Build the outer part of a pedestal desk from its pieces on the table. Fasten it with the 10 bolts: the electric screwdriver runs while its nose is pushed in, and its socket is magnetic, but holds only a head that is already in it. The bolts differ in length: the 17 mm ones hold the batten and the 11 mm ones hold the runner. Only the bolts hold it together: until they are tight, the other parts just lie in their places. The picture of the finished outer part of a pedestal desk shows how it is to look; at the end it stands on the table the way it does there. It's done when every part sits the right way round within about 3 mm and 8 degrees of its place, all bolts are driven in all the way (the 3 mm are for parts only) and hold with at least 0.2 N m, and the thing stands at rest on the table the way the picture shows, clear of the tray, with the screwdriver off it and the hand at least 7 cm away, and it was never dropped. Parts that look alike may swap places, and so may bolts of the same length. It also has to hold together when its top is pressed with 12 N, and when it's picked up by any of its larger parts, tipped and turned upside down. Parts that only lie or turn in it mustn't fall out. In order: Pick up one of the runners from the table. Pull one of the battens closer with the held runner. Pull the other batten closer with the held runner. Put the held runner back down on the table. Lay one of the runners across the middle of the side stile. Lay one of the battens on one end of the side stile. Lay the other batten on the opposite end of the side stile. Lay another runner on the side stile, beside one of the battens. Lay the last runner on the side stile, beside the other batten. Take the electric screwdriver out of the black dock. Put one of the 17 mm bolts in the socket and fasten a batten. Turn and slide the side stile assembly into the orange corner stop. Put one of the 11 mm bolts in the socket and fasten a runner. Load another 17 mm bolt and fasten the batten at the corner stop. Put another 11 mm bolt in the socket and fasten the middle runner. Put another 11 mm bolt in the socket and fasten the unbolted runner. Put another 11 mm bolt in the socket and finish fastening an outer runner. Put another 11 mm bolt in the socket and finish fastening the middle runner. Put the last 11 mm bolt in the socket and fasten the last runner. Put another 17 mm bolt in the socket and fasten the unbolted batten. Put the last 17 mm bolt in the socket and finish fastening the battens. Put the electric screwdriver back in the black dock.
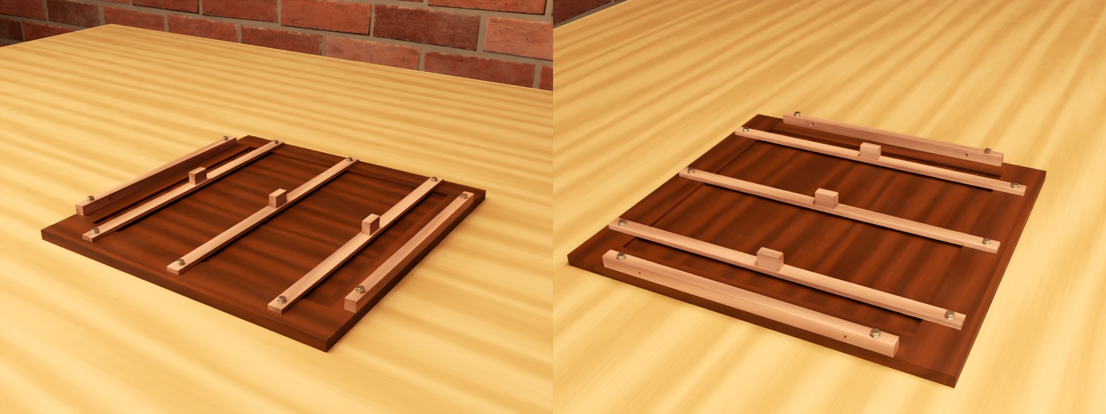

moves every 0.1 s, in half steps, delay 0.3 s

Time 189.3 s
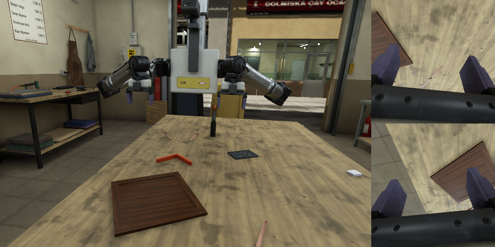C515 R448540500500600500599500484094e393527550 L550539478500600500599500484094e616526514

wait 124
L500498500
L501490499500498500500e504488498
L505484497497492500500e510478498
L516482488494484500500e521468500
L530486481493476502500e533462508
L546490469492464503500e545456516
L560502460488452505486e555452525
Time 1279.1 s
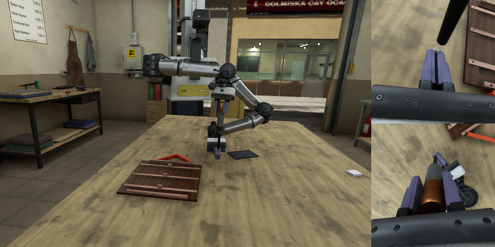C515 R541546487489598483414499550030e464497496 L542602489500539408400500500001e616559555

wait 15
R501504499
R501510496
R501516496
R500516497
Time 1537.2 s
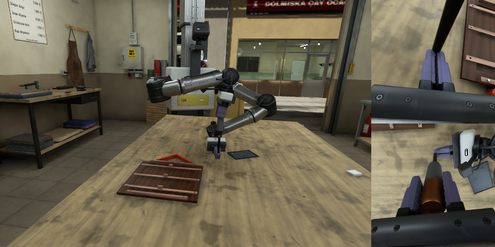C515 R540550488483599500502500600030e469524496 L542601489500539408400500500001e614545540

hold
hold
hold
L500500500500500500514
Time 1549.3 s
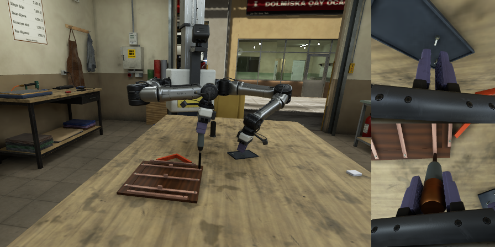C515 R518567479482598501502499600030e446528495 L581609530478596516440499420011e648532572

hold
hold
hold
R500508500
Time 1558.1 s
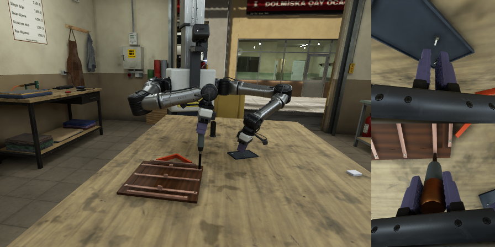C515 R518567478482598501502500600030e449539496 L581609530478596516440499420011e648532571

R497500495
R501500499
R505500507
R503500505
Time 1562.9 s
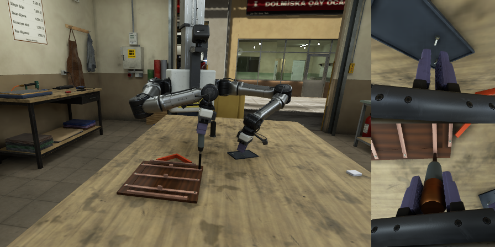C515 R518567478482598501502499600030e449542496 L581609530478596516440499420011e648532572

R500508500
hold
hold
hold
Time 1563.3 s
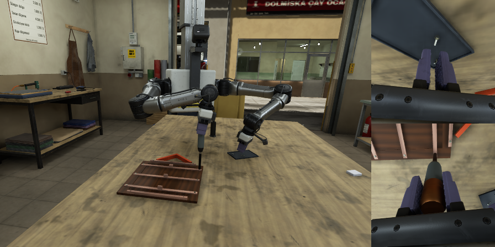C515 R518568478482598501502499600030e449543496 L581609530478596516440499420011e648532572

R499508501
hold
hold
hold
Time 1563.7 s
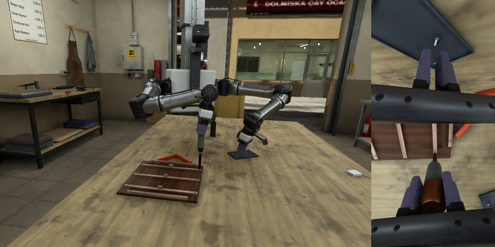C515 R518568478482598501502499600030e449543496 L581609530478596516440499420011e648532572

R500508500
hold
hold
hold
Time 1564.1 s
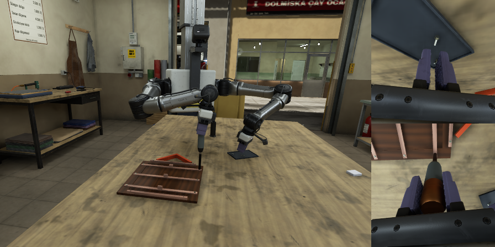C515 R518568478482598501502499600030e449543496 L581609530478596516440499420011e648532572

hold
hold
hold
hold
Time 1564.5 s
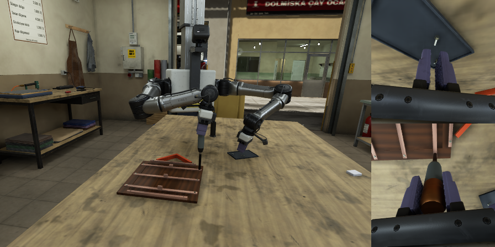C515 R518568478482598501502499600030e449543496 L581609530478596516440499420011e648532572

hold
R499508501
hold
hold
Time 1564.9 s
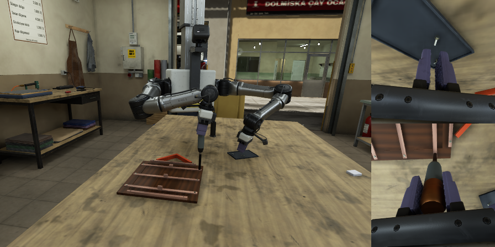C515 R518569478482598501502499600030e449543496 L581609530478596516440499420011e648532572

hold
hold
hold
R500508500
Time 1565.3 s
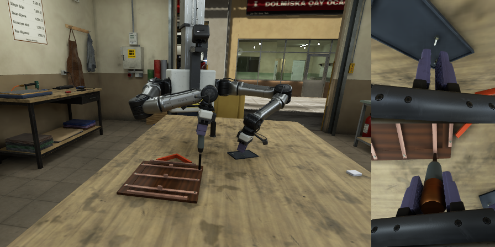C515 R518569478482598501502500600030e449543496 L581609530478596516440499420011e648532572

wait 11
L499504501
L499506501
L500510500500498500500
L501510501
L500512503500498500500
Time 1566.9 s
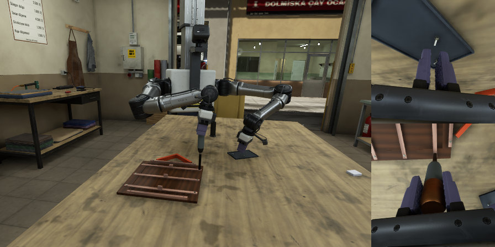C515 R518569478482598501502499600030e449543496 L581610530478596516440499420011e648533571

L500512503
L500512500500498500500
L500510500
L500508500
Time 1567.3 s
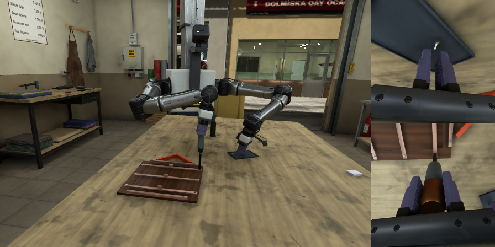C515 R518569478482598501502499600030e449543496 L581612530478596515441499419011e648534571

L499506501
L499506501
L499506501
L501506501
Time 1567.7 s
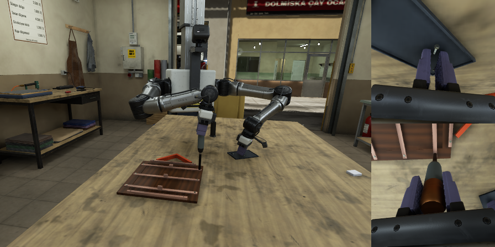C515 R518569478482598501502499600030e449543496 L581614530478596515442499419011e648535571

L501506501
L501506501
L500500500
hold
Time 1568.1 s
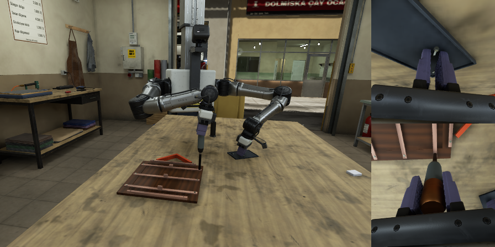C515 R518569478482598501502499600030e449543496 L581615530478596515442499419011e648536571

hold
hold
hold
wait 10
L500502500500500500488
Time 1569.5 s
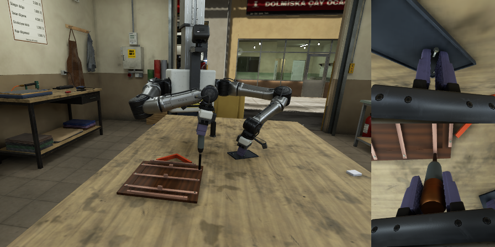C515 R518569478482598501502499600030e449543496 L581615530478596515442499419011e648536571

hold
hold
hold
hold
hold
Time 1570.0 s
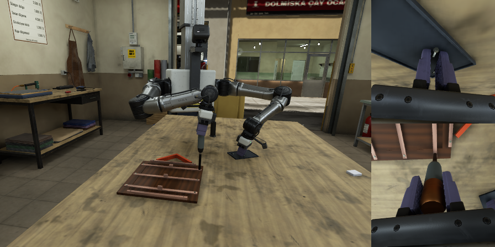C515 R518569478482598501502499600030e449543496 L581615530478596515442499419009e647536571

hold
hold
hold
hold
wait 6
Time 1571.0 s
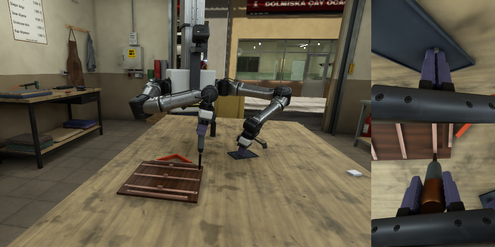C515 R518569478482598501502499600030e449543496 L581615530478596515442499419001e647536571

hold
hold
hold
hold
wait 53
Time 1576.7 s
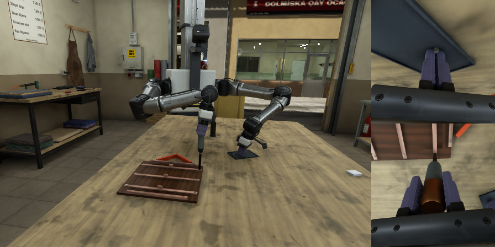C515 R518569478482598501502499600030e449543496 L581615530478596515442499419001e647536571

R499506501
R499502501e496492499
R499498501
R500496500e494480498
R500498500
hold
R499498501
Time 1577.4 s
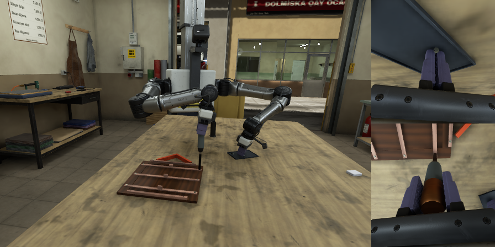C515 R518568478482598501502500600030e449541496 L581615530478596515442499419001e647536571

hold
hold
hold
hold
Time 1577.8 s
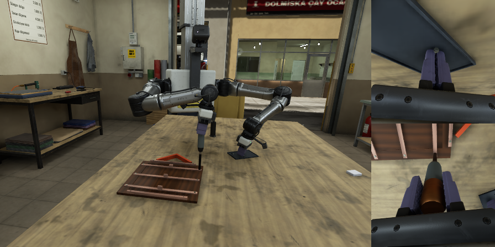C515 R518568478482598501502500600030e448540496 L581615530478596515442499419001e647536571

hold
Re499486499
Re494462498
Re491444498
Re493436496 L500502500e500502500
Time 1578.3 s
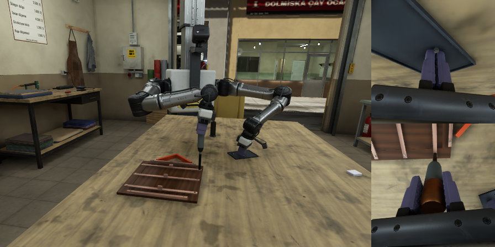C515 R518568478482598501502500600030e448539496 L581615530478596515442499419001e647536571

Re496436499
Re499438501 Le503510503
Re500434503
Re503450505
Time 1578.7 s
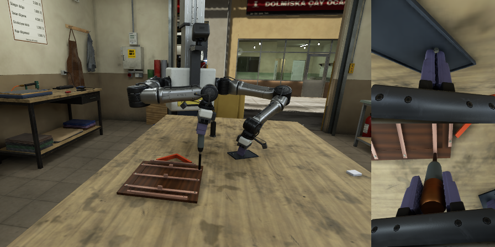C515 R518568478482598501502499600030e447527495 L581615530478596515442500419001e647535571

R500498500
hold
hold
hold
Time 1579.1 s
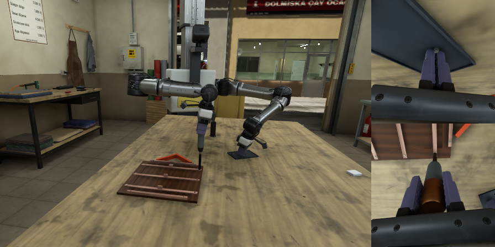C515 R518568478483598501502499600030e447518496 L581615530478596515442499419001e648536571

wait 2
R500504500
R500510500
R500514500
R500514500
R500510500
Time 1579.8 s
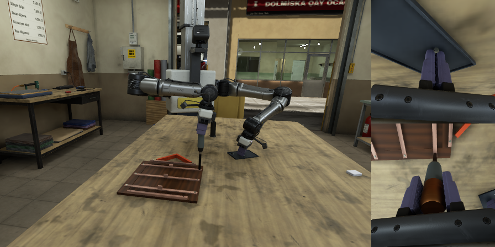C515 R518568478482598501502499600030e447518496 L581615530478596515442499419001e648536571

hold
hold
hold
hold
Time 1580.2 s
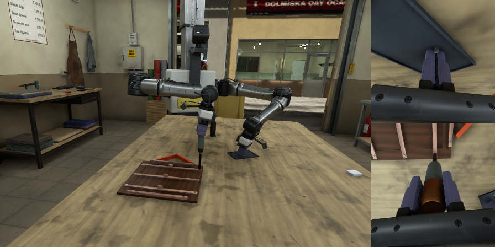C515 R518569478482598501502499600030e447518496 L581615530478596515442499419001e648536571

hold
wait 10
Re496590496
hold
R497512500
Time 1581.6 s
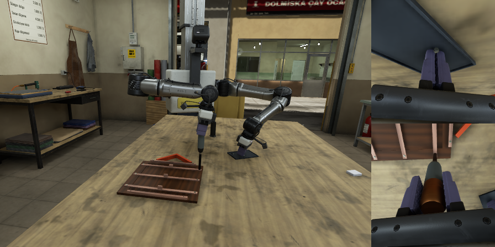C515 R518569478482598501502499600030e447518496 L581615530478596515442499419001e648536571

R497506500
hold
hold
R499510501
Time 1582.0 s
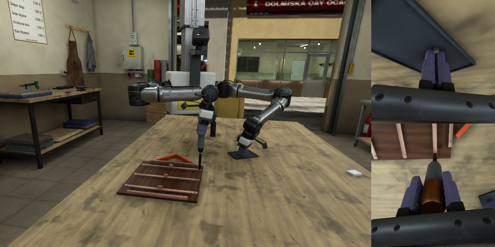C515 R518569478482598501501499600030e447529495 L581615530478596515442499419001e648538572

hold
hold
hold
hold
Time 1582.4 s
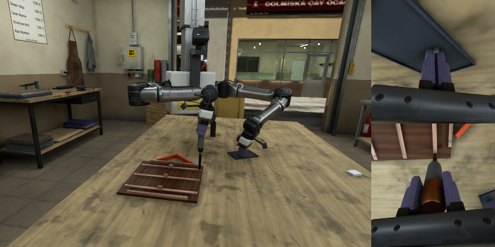C515 R518569478482598501502499600030e447529495 L581615530478596515442499419001e648538572

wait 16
R500504503497500500500
R499498507494500500500e496486502
R500496521486500501500e490468502
R500500540473500500500
R502504552465500501500
R501510557465500501500e500484503
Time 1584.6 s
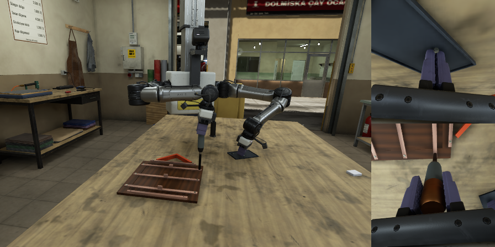C515 R518568479482598499502501600030e446526495 L581615530478596515442499419001e648538572

R499512555466500502500
R498514554466500502500e516482500
R498516554466500502500e527468503
R499518552467500501500e540460503
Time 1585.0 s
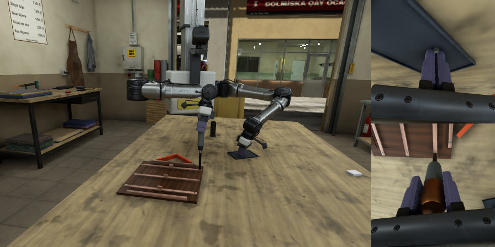C515 R518569490482595474502527596030e446522496 L581615530478596515442499419001e648538572

R498510538476500500500e536460505
R498492517489502501500e522460506
R499488501
hold
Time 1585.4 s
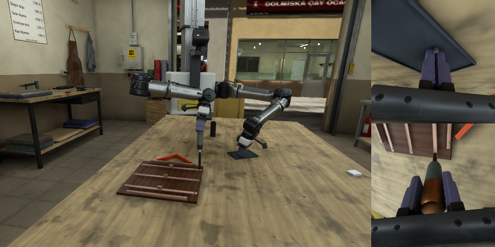C515 R518573501482586452501549587030e452515496 L581615530478596515442499419001e648537571

hold
hold
hold
hold
